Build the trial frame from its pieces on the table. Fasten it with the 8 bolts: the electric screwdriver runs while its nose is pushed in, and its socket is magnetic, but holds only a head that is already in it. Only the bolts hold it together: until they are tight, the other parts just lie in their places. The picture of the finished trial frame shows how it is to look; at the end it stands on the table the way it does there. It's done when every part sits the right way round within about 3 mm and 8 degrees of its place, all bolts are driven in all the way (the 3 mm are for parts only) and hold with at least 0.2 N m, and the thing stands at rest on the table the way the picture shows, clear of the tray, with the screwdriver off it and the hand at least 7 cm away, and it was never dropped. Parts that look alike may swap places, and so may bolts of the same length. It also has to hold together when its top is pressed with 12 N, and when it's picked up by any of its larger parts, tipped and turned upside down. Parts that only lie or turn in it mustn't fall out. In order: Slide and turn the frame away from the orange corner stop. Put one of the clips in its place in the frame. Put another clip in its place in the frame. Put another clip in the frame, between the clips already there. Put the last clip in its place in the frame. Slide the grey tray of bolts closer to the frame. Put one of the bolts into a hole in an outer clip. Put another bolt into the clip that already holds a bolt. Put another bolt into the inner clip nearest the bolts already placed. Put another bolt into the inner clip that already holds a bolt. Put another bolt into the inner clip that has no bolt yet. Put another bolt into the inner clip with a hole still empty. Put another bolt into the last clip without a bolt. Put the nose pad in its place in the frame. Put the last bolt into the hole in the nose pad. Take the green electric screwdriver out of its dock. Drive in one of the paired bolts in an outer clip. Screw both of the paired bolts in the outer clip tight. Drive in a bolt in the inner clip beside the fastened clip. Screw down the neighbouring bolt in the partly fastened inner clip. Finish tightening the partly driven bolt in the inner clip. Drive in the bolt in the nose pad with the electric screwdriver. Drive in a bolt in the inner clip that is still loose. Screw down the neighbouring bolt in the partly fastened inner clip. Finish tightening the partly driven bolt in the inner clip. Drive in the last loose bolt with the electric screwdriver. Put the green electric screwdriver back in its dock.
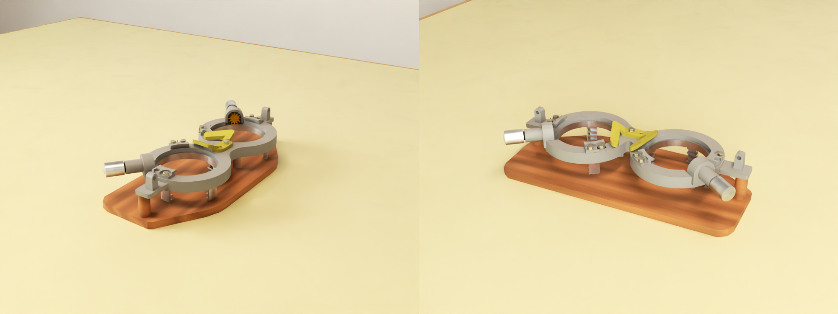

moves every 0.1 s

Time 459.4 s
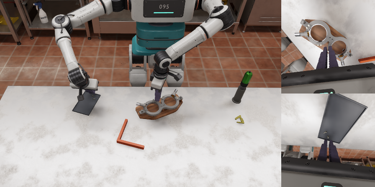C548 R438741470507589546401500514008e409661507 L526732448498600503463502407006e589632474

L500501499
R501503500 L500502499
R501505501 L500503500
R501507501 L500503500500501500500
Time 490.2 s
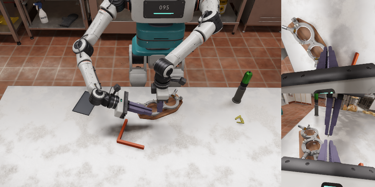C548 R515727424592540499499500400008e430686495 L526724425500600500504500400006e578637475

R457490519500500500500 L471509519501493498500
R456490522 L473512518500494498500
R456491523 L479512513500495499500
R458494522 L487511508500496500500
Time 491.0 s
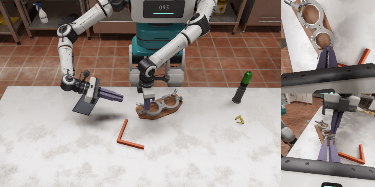C548 R482722441591540498498500400008e409678515 L513731433502600502515501401006e568643477

R494502504
hold
hold
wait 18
L501501500
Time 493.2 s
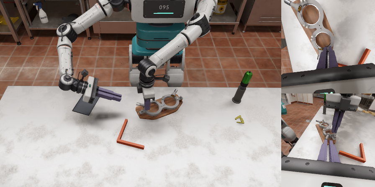C548 R480723442592540499499500400008e409678515 L513731433502600502515501401006e568643477

L501502500
L501503499
L500503499500502500500
L500503499500504500500
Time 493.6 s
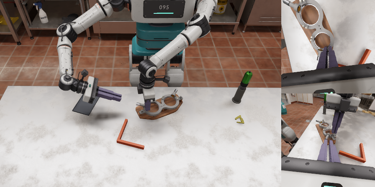C548 R480723442592540499499500400008e409678515 L513732433502600502514501401006e568643477

L500502499500506500500
L500502500500507500500
L500502500500508500500
L500502500500509500500
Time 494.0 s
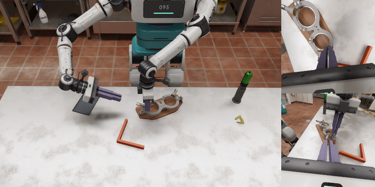C548 R480722442592540499499500400008e409678515 L513733433502600501503501400006e568644477

L500502500500509499500
L499502500500508499500
L499502500500506500500
hold
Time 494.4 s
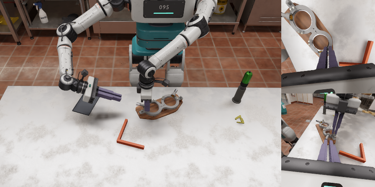C548 R480722442592540499499500400008e409678515 L513733433503600501492501400006e567644477

L500502500500502500500
L500502501500501500500
hold
hold
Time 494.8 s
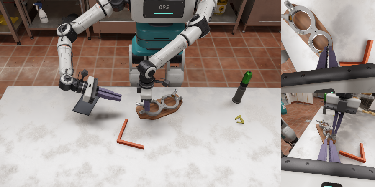C548 R480722442592540499499500400008e409678515 L513733433503600500490500401006e568644477

hold
hold
L500501500501497500500
L500501501501494500500
L500501501500491500500
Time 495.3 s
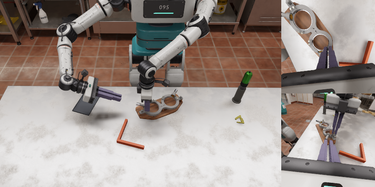C548 R480723442592540499499500400008e409678515 L513733433503600501494501400006e567645477

L500501501500489500500
L500501502500489500500
L500500502500490500500
L500500501501496500500
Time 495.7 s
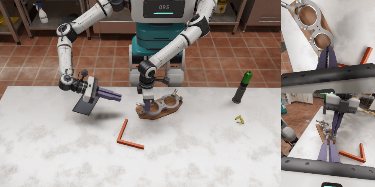C548 R480723442592540499499500400008e409678515 L513733434503600501510501401006e568644477

L500500499500502500500
L500501500500506500500
L500501500500508500500
L500500499500509500500
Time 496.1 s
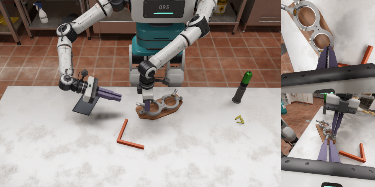C548 R480722442592540499499500400008e409678515 L513733433503600502503501400006e567644477

L500500499500510500500
L500500499500508500500
L500501499499505500500
L500500500499503500500
